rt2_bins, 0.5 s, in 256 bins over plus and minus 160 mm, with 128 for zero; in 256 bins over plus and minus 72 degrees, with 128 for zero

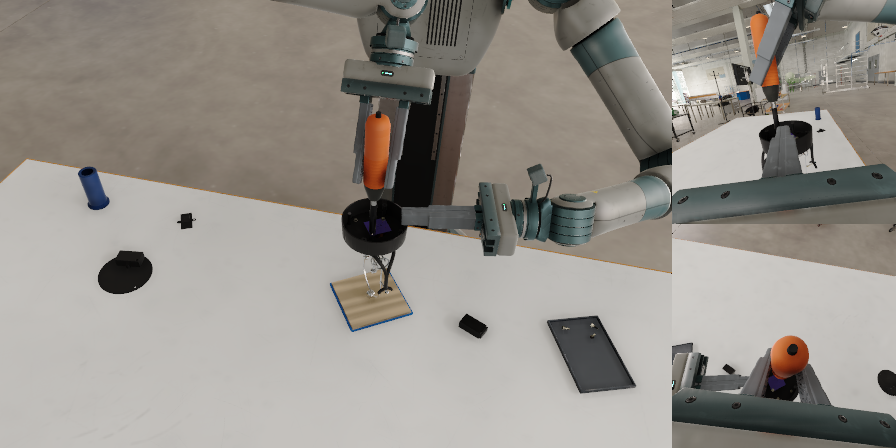R 595 1 1077, 57 0 -82, 0 -100 0, 36. L 557 55 978, 18 -98 -3, -98 -18 0, 0. Base. Camera 1274 125 1626, -71 -19 -68, -26 97 -1

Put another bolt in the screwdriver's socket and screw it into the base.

0 128 128 124 128 128 128 202 128 128 128 128 128 128 255 128 128 128
